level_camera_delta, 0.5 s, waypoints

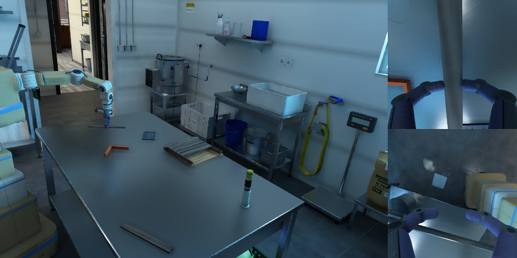R -911 640 1131, 1 100 0, -82 1 58, 44, tips 0 -30 130, 0 30 130. L -571 799 1933, -1 100 0, -9 0 100, 26, tips 0 22 130, 0 -20 129. Base. Camera 894, 3 37 93, 100 -7 0

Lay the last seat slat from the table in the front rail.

R500500499500500500501t500500500i500500500 L500500499500500500485t500490494i500514493 B547467560
